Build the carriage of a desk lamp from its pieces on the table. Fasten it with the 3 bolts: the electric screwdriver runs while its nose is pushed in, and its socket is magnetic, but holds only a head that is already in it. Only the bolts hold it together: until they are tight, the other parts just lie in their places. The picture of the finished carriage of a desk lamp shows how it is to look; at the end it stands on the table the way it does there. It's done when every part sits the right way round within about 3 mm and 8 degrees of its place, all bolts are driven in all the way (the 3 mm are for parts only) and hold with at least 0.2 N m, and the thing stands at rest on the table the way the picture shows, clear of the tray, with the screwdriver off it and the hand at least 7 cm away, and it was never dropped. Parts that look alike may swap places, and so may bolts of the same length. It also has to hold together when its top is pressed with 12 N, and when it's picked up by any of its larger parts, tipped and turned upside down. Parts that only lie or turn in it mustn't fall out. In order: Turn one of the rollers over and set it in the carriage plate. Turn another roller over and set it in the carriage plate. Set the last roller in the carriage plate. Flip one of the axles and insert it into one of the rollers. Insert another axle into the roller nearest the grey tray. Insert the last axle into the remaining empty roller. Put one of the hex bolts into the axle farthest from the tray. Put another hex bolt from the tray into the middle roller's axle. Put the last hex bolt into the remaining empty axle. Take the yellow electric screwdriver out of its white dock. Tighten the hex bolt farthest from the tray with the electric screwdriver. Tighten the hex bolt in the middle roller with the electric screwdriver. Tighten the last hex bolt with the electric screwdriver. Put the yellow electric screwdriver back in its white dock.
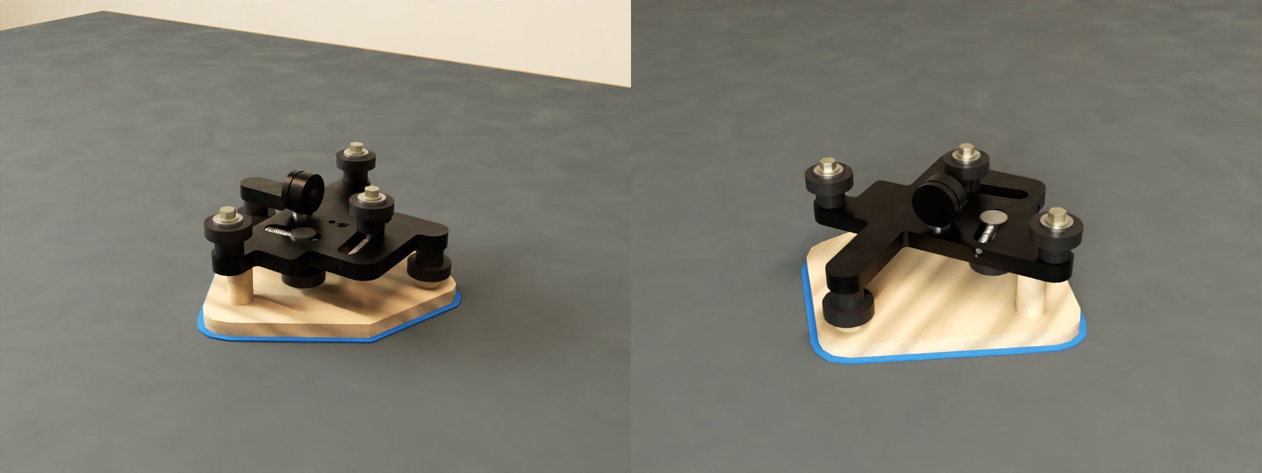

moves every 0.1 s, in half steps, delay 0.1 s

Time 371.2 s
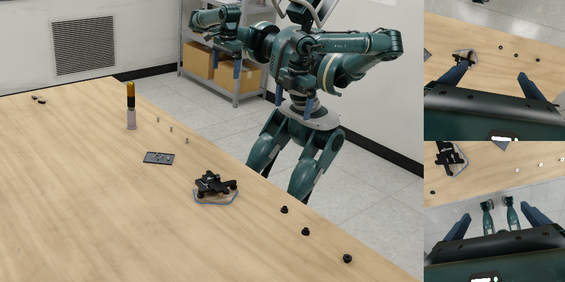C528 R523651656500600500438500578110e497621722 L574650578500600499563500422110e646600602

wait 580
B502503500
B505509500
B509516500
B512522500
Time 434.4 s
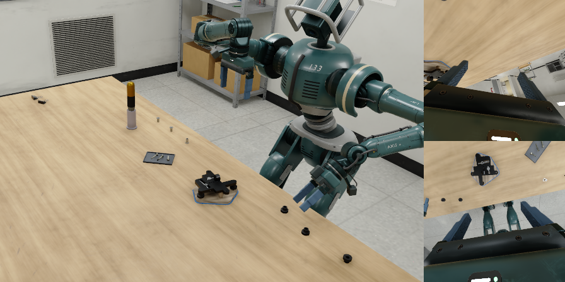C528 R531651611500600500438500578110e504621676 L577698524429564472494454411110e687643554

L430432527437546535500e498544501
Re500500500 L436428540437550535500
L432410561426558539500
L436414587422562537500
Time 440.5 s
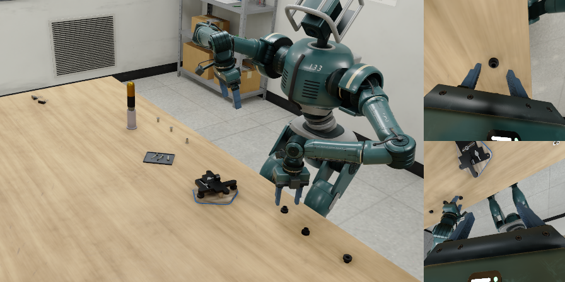C528 R529660611527596510463501593093e503623678 L580729566501600500599499516052e650661542

R494532501509528473500
R493532500506528472496
R494532499504528472500e484534524
R496530500502528473496
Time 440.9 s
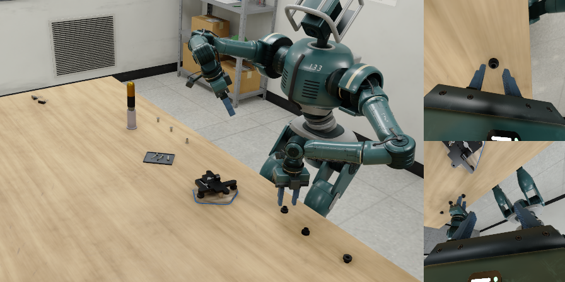C528 R528667611548587508483500599084e499631680 L580730566501600500599499516038e650661542

R494530501502528473500
R494532501501528471495
R494532501499528472500
R494532501497528473496
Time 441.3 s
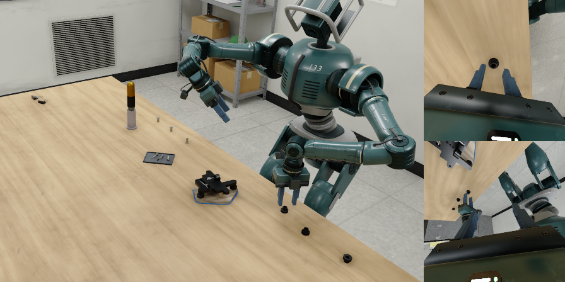C528 R527674611565576497504500600075e496639687 L580730566501600500599500516038e650661542

R494530501495528473500
R496530500494528471496
R496532500494528471500
R496532500493528474495
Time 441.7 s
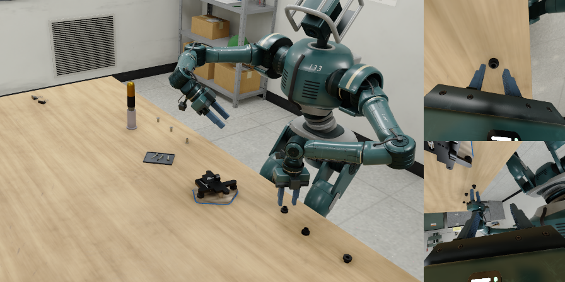C528 R526680612577561481524500597067e494649696 L580730566501600500599500516038e650661542

R494530501490528473500
R494530501489528474496
R493534500489528474500
R493532500487528475496
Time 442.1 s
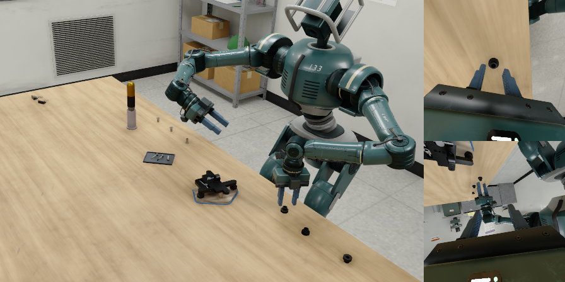C528 R525687612581543461544500590058e494659707 L580730566501600500599500516038e650661542

R494532501485528476500
R494530501483528477495e515540547
R496530500482528478500
R497530499482528478496
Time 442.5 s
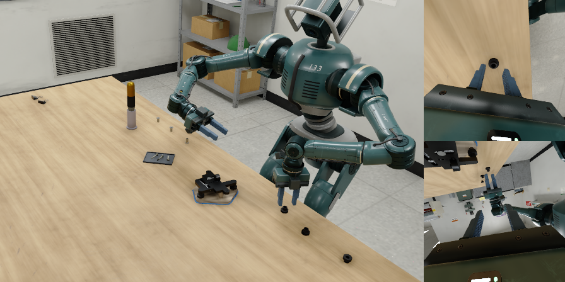C528 R523693612577524441561500579049e497668716 L580730566501600500599500516038e650661542

R500530496483526480500
R502524492485522483500
R508520486488518489500
R511512484491512494500
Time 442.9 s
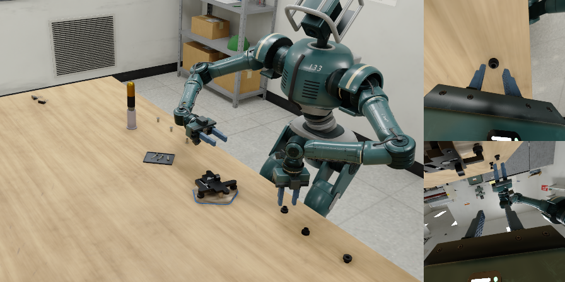C528 R523699611567505426575499567045e502678723 L580730566501600500599499516038e650661542

R512506485495506496500
R510502489499502498503
R506500494500500500500
R502500496
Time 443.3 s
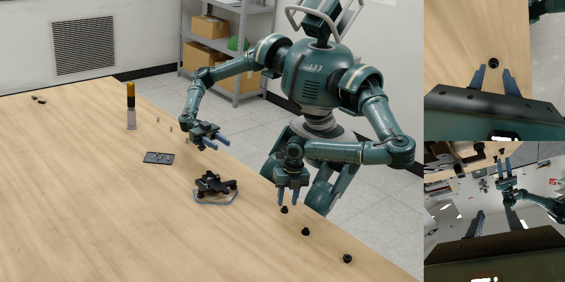C528 R525701608562500422578499562046e504682722 L580730566501600500599499516038e650661542

R500500500500500500496
R500500500
hold
hold
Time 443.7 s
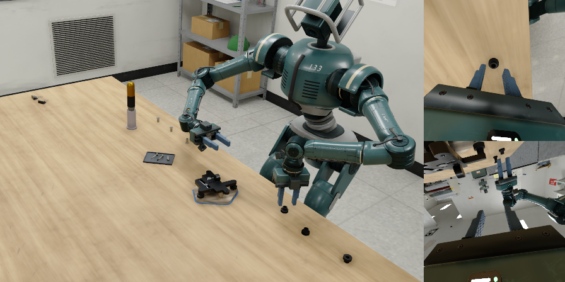C528 R526701608562500422578499562044e504682722 L580730566501600500599499516038e650661542

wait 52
L498502501
L497508502
L498514504
L498518504
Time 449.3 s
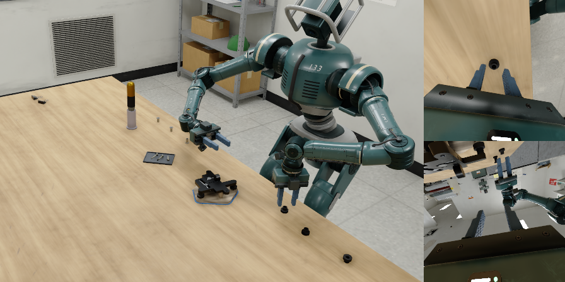C528 R526701607562500422578499562044e504682722 L580731566501600499599499516038e649661542

L498518501
L498518501
L498514501
L498510501
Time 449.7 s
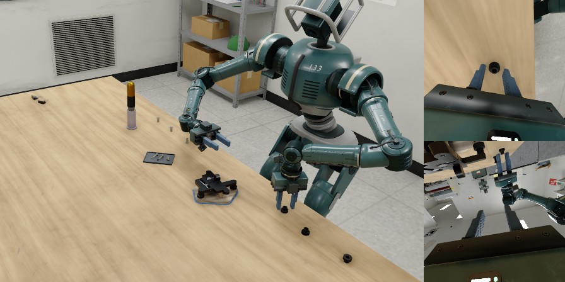C528 R526701607562500422578499562044e504682722 L579735567501600500599499516038e648663542

L500504500
hold
L502500499500500500471
hold
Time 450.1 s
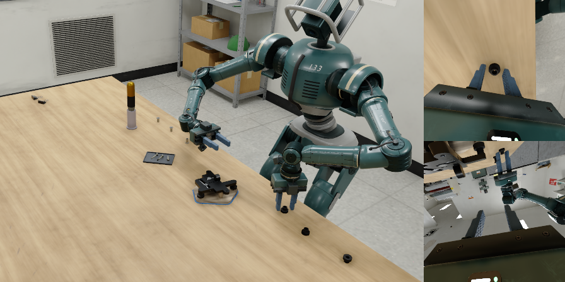C528 R526701607562500422578499562044e504682722 L579735567501600500599499516038e648663542

L500500500
hold
hold
hold
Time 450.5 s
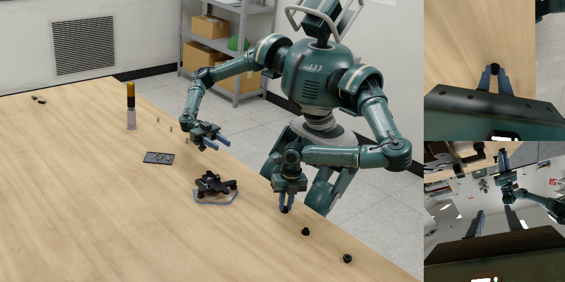C528 R526701607562500422578499562044e504682722 L579735567501600500599499516016e648663542

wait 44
L500500500501500502500
L500496500506498501500
L500488500511496503500
L500482500518494503500
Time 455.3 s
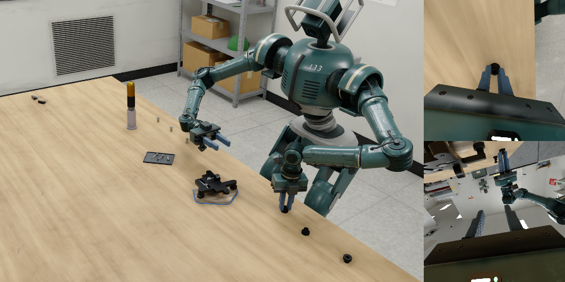C528 R526701607562500422578499562044e504682722 L579735567500600502599500517016e649663542

L497476502525492506500
L493472507530490507500
L486470511533488508500
L476472518534488509500
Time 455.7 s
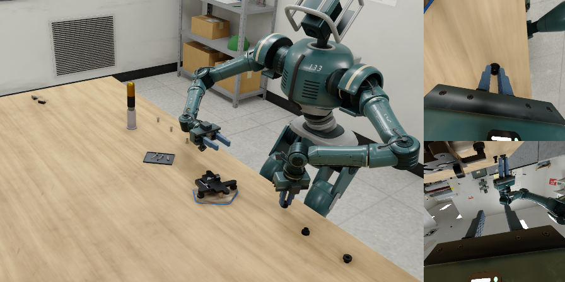C528 R526701607562500422578499562044e504682722 L578730568495598521597500523016e653662543

L466472521534488509500
L458472527534488509500
L455472530535490511500
L455474533535488514500
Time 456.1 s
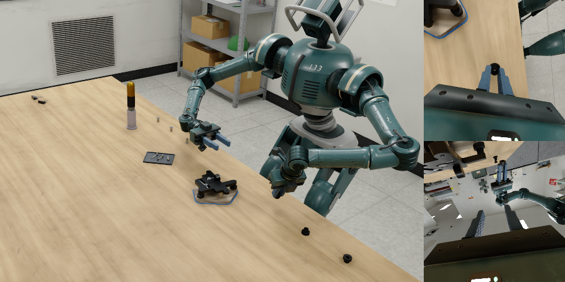C528 R526701607562500422578499562044e504682722 L571724572486589543595499532016e653662543

L455474533533488515500e489508502
L455474533532488513500
L454472531532488513500
L454474531533488515500
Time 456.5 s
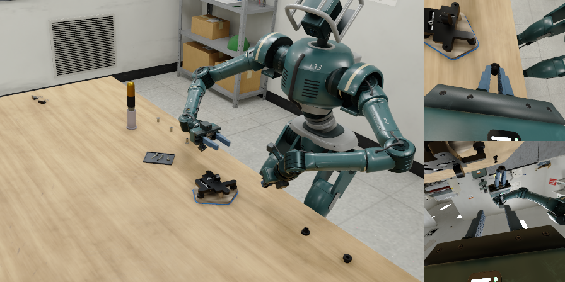C528 R526701608562500422578499562044e504682722 L561718579474574562592500539016e650665543

L452474532534488517500
L453474534532488518500
L453472534532488518500
L455472530531488519500
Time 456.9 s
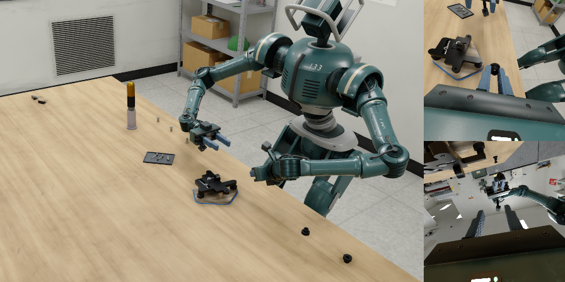C528 R526701607562500422578499562044e504682722 L552713586461554574588500547016e647670545

L455474530531488519500
L454474531531488519500
L454474531531488519500
L455472533530488521500
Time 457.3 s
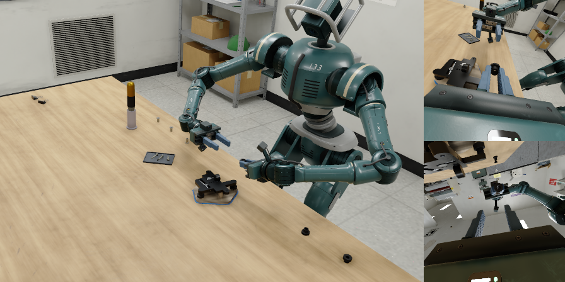C528 R526701607562500422578499562044e504682722 L542707593449531580584500554016e645678547

L456474532527488521500
L460478527525488517500
L466482521521490515500e484534520
L476488515515494512500
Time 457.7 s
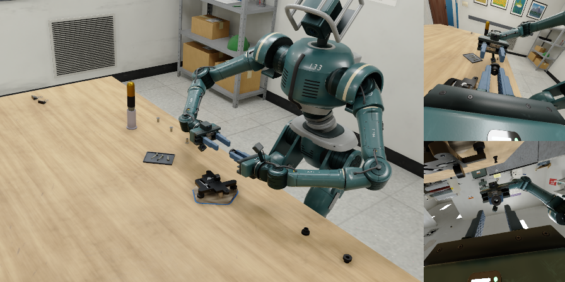C528 R526701607562500422578499562044e504682722 L533702599439508579579499561016e641688553

L486492508509496506500
L495496503
hold
hold
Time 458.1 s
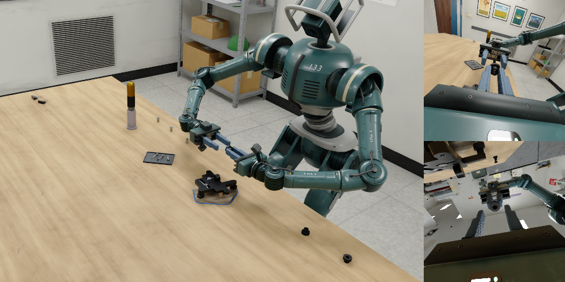C528 R526701607562500422578499562044e504682722 L531701601437501578578499563016e640691555

L500500500
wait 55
R502500496
R508500490500500500497
R515500486500500500507
R517498482
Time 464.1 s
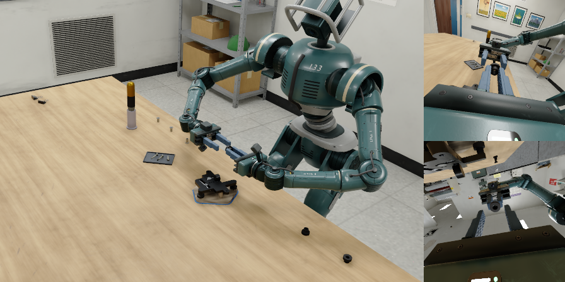C528 R526701607562500422578499562041e504683721 L531701601437501578578499563016e640691555

R517498482
R515500483500500500497
R511500488
R506500491
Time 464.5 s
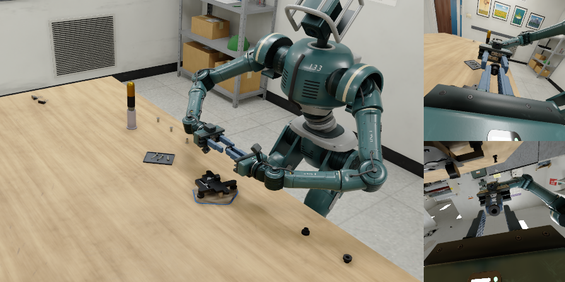C528 R530701603562500422578499562040e504684719 L531701601437501578578499563016e640691555

hold
hold
R498500501500500500480
hold
